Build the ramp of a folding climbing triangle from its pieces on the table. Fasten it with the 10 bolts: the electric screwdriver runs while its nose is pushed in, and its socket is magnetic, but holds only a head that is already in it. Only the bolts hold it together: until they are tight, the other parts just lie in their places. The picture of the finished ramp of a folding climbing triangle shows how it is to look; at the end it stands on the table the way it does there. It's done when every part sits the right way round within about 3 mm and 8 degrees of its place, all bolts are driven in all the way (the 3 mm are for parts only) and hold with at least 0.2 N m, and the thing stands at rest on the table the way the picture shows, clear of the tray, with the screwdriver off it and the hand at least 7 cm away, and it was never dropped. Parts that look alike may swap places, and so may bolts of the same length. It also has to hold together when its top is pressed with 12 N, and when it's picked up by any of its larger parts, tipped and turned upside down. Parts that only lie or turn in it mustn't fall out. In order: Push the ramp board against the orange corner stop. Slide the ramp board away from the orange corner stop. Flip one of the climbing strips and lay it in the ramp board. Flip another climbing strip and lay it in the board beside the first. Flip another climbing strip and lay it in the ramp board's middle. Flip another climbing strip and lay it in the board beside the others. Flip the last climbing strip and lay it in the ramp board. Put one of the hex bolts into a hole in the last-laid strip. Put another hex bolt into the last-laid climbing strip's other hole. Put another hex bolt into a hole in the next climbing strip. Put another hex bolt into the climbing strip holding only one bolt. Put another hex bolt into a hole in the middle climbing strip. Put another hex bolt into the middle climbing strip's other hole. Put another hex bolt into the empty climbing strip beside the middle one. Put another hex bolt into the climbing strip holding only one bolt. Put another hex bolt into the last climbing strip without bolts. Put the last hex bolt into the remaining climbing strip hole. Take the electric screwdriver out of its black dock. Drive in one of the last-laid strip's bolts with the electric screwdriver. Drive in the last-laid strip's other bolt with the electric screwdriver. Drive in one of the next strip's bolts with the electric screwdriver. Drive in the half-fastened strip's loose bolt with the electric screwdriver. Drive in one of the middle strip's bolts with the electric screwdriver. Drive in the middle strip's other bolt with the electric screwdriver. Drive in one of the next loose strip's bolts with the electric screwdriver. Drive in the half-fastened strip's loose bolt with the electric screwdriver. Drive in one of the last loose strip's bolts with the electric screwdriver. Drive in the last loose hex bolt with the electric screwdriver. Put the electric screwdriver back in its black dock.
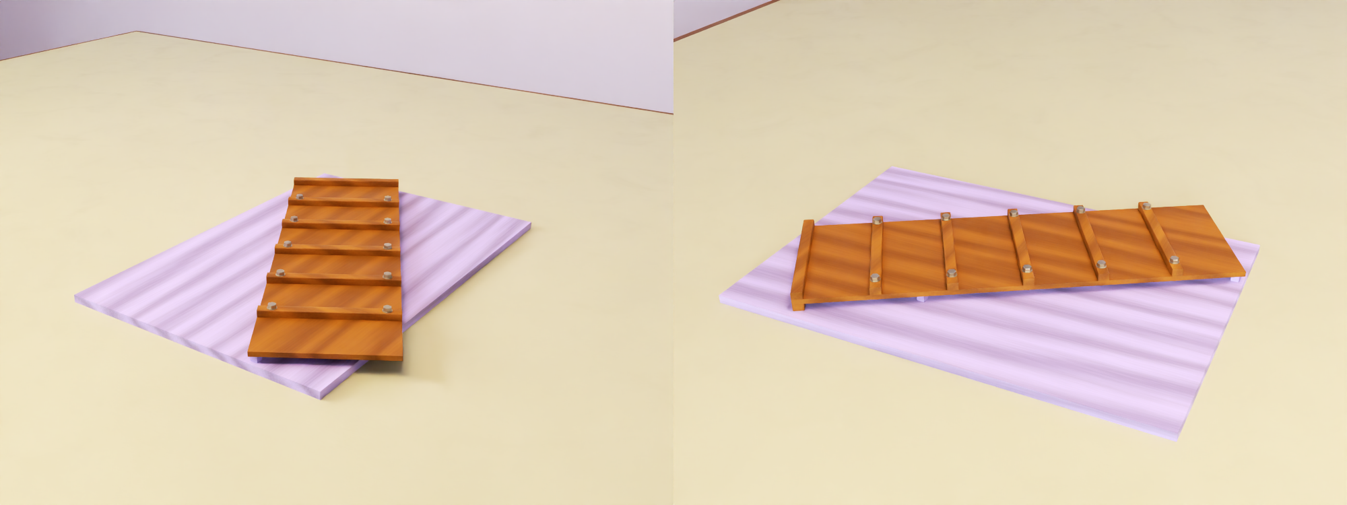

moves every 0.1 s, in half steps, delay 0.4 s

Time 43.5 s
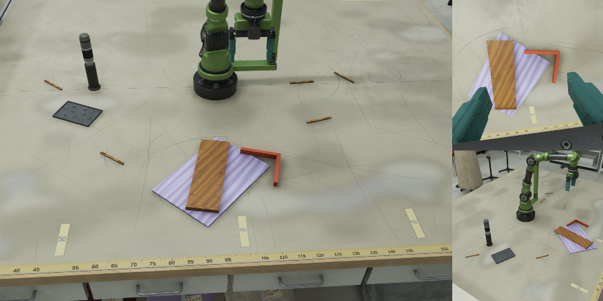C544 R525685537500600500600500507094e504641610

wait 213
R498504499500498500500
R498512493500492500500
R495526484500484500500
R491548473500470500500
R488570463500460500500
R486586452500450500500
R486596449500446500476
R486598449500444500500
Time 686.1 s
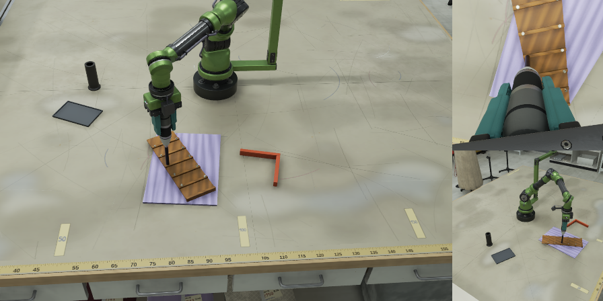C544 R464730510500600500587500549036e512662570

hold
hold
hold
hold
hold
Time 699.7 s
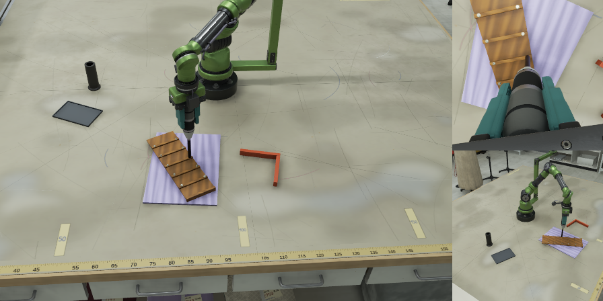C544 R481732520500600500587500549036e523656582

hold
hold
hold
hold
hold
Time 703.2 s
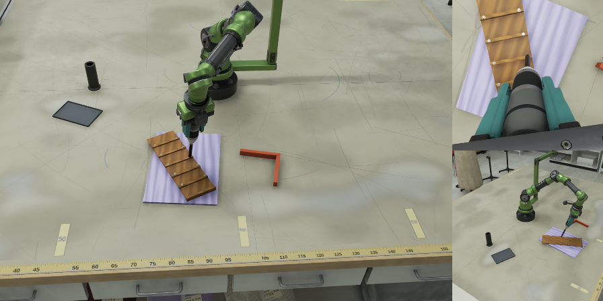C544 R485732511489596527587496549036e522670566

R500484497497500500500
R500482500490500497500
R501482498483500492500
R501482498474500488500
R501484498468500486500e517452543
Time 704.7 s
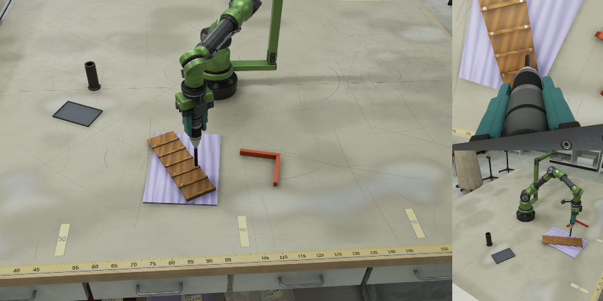C544 R487726505500600500587500549036e522662574

hold
hold
hold
hold
hold
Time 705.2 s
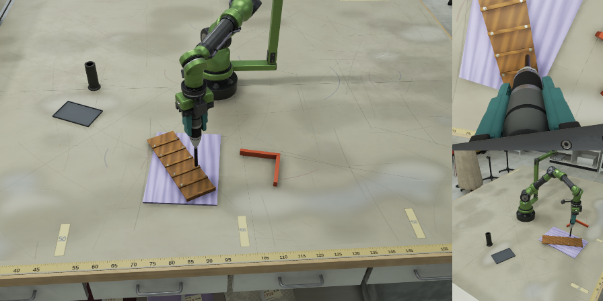C544 R487726505500600500587500549036e522662574

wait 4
R500500503
R502502507
R503504512
R501506518
R501508516
R501508508
R502508504
R500506500
R500506500
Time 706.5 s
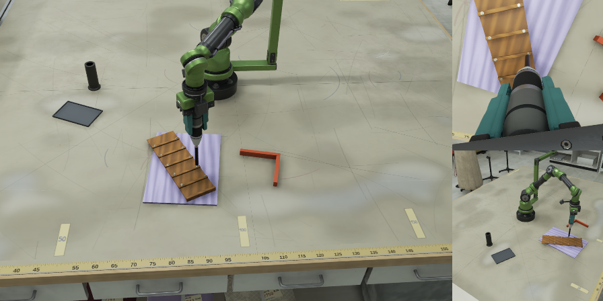C544 R487728508500600500587500549036e523660576

R500508500
R500510500
hold
R500508500
hold
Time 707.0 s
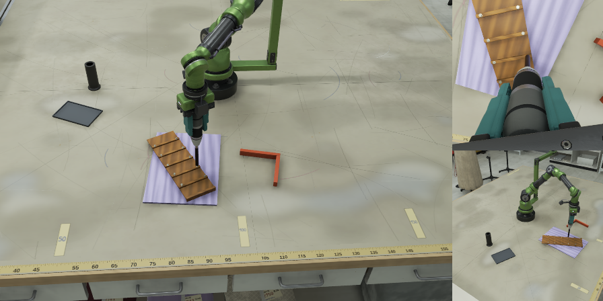C544 R487729509500600500587500549036e523660577

R500506500
hold
R499506502
hold
R500508500
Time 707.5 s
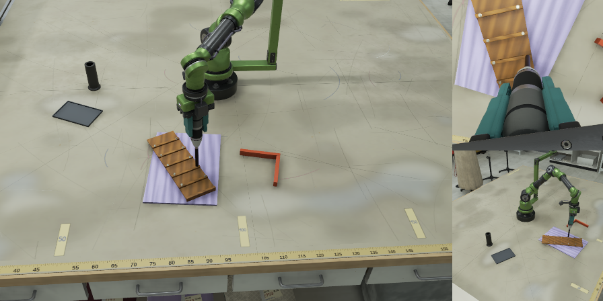C544 R487730509500600501587500549036e523660576

hold
hold
hold
hold
hold
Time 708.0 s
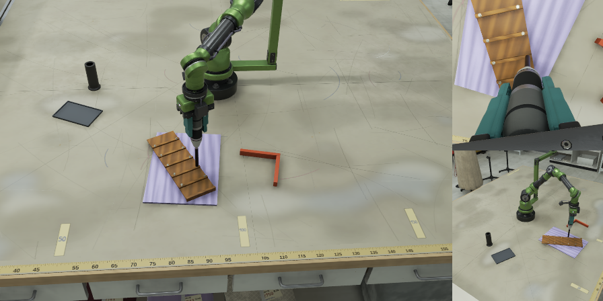C544 R487730509500600500587500549036e523660576

hold
hold
hold
hold
hold
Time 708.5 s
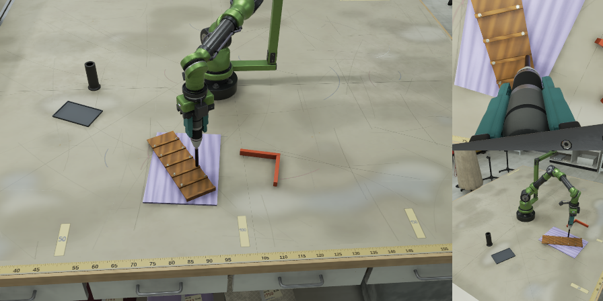C544 R487730509500600501587500549036e523660576

hold
R500506500
hold
R500508500
hold
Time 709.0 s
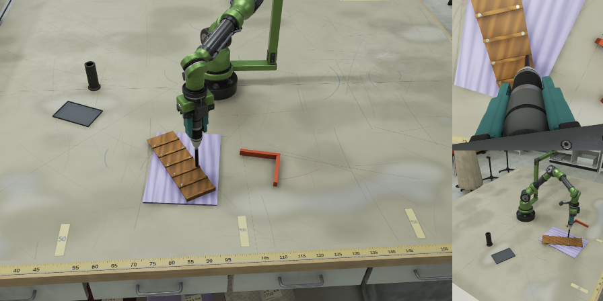C544 R487731509500600500587500549036e523660576

hold
hold
hold
R502508501
hold
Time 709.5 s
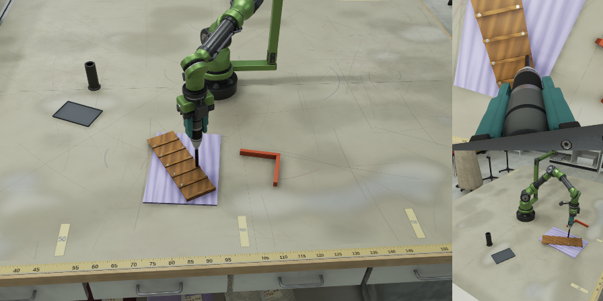C544 R487731509500600501587500549036e523661576

hold
hold
hold
R500508500
hold
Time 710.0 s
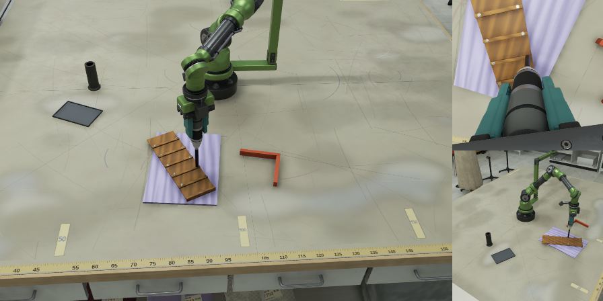C544 R487731509500600500587500549036e523661576

hold
hold
hold
R500508500
hold
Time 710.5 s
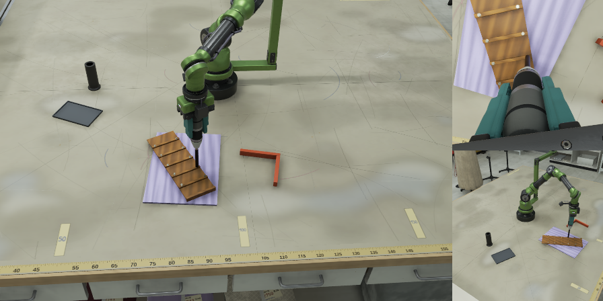C544 R487731509500600500587500549036e523661576

hold
hold
hold
hold
hold
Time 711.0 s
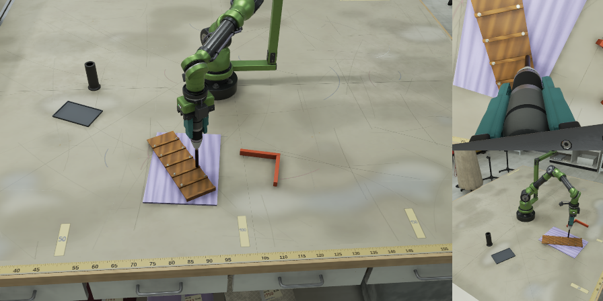C544 R487732509500600501587500550036e523661576

hold
hold
hold
hold
hold
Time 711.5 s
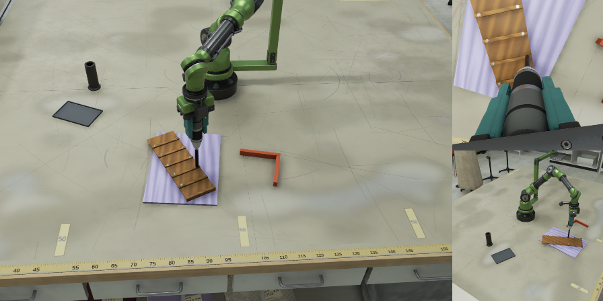C544 R487732509500600501587500549036e523661576

R500506500
R498504499501500498500
R492500497504500495500
R488498493507500490500
R484500488510500487500
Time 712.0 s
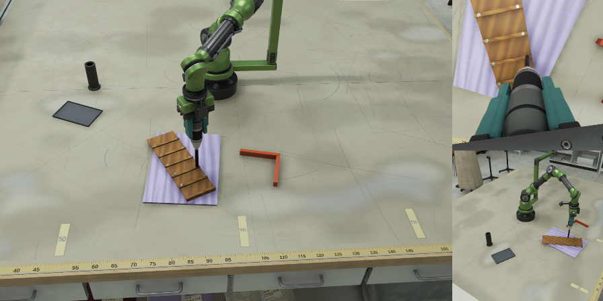C544 R487732509500600501587500549036e523661576

R479502484512500484500
R478502483513502483500
R476502482513502483500
R478502483513500483500
R478502483512500484500
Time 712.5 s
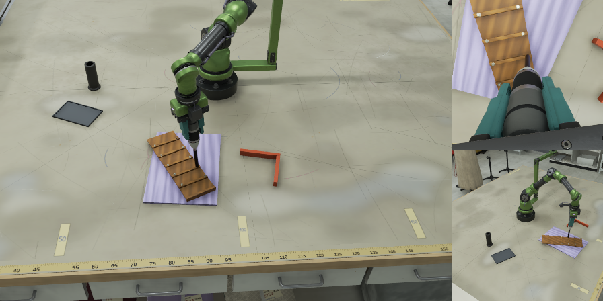C544 R484731507508599507587490549036e518663571

R479502481512500484500
R479502481512500484500
R484502485510500487500
R490498490507500490500
R496490495
